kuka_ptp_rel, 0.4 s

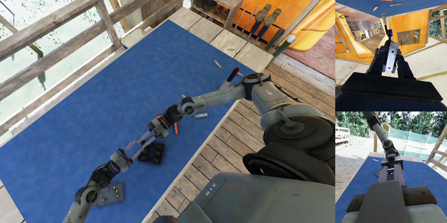R joints 30 52 -74 108 -11 34 16, 342 -11 249, 1 100 0, 94 0 34, 19. L joints 31 47 -77 99 -11 39 13, 354 8 213, -1 -100 1, 94 0 34, 38. Torso joints 517. Base. Head -43 69. Camera 201 -38 864, 26 -25 -93, -69 -73 0

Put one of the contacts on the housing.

R: PTP_REL {A1 -0.05, A2 -0.07, A3 -0.07, A4 -0.17, A5 0.02, A6 0.09, A7 -0.11}
R: GRIP(8.1)
L: PTP_REL {A1 0.94, A2 0.05, A3 -1.64, A4 -0.18, A5 1.39, A6 0.19, A7 0.59}
L: GRIP(8.1)
SET_torso({t1 1.2})
